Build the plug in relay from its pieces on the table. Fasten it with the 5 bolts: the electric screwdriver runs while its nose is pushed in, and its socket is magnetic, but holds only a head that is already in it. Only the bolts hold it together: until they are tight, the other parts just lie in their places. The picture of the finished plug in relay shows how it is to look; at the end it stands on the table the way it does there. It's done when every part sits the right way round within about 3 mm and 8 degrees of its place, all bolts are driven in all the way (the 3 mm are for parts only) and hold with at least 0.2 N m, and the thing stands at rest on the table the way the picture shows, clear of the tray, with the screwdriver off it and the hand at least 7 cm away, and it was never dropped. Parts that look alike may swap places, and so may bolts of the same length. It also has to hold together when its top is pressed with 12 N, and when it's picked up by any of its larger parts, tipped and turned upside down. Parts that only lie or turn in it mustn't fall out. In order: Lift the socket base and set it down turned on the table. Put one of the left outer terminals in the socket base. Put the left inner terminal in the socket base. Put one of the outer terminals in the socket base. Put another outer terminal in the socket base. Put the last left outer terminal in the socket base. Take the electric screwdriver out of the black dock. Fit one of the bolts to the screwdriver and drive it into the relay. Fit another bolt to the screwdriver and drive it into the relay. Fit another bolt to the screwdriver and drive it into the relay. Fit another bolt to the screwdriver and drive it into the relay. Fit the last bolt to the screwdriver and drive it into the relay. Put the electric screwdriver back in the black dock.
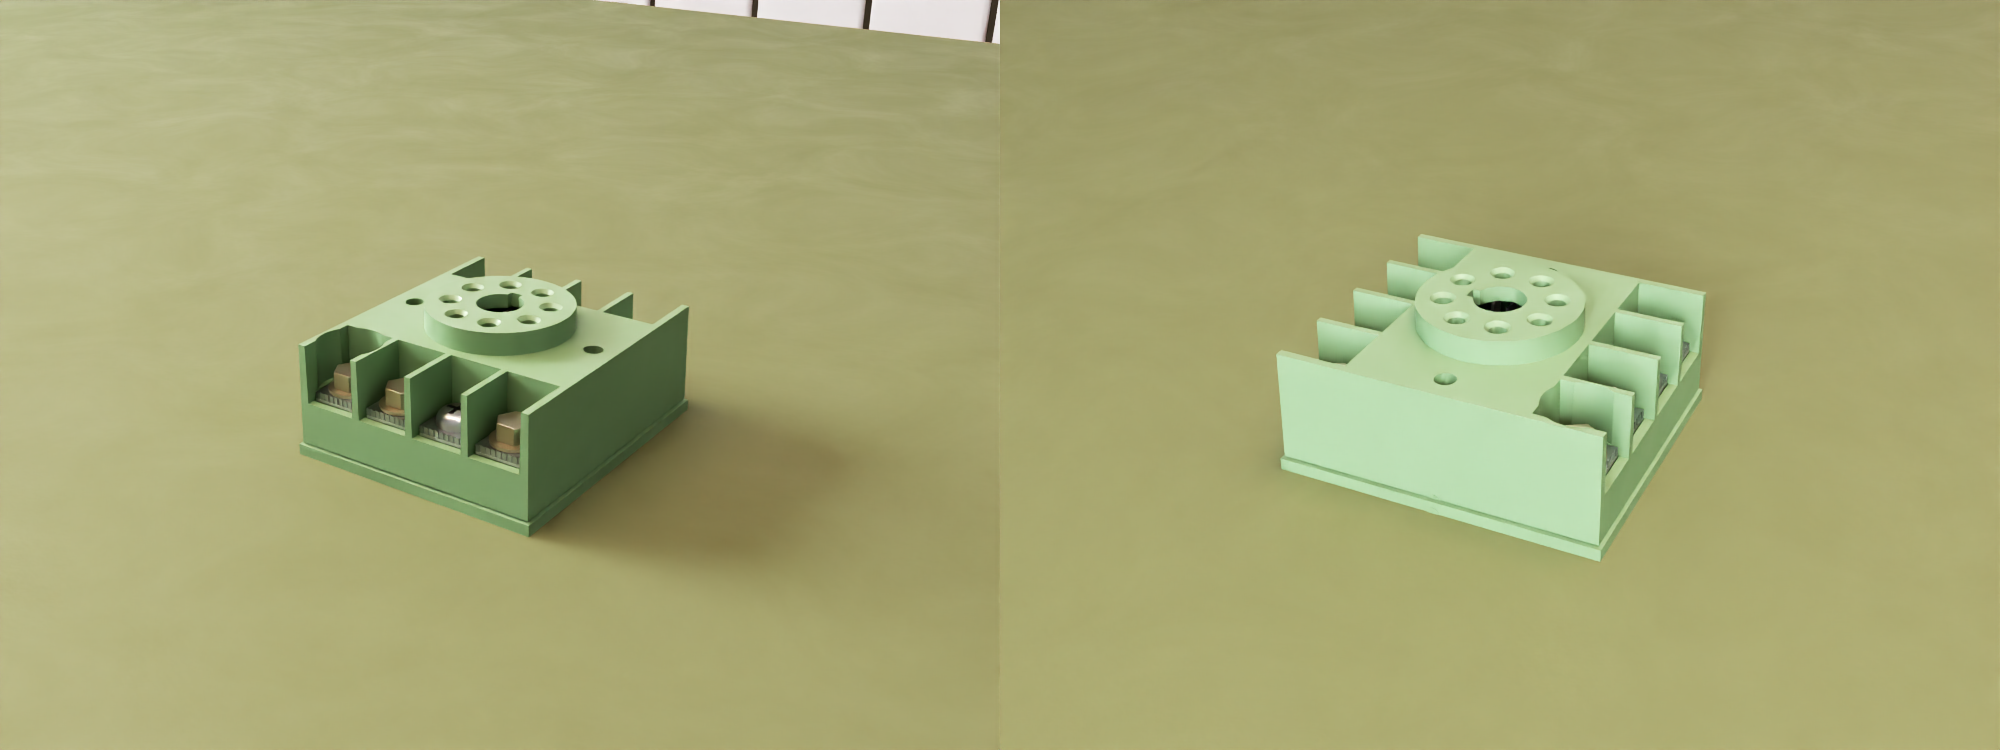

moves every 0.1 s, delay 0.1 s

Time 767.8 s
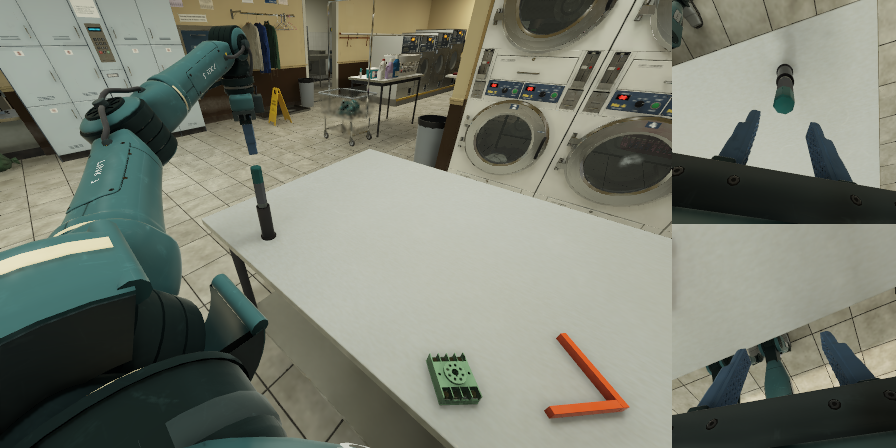C536 R610591234500600501558501419078e616542159 L448558409502600502471499596052e430529340 E544536

hold
hold
hold
hold
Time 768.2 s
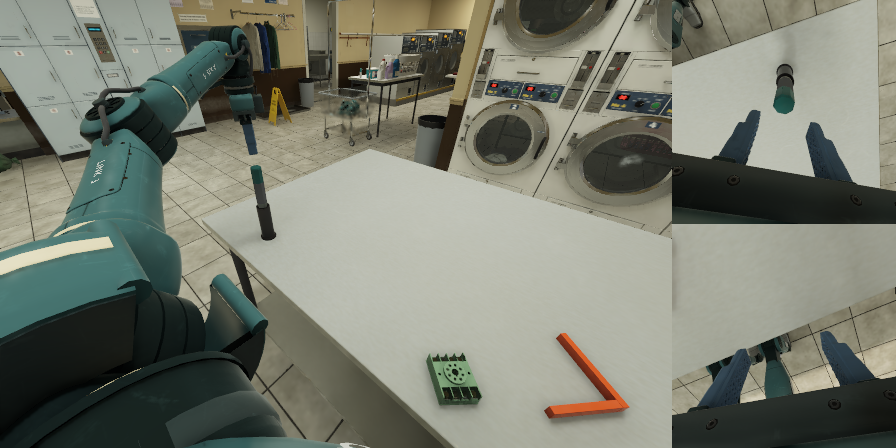C536 R610591234500600501558501419078e616542159 L448558409502600502471499596052e430529340 E544536

done
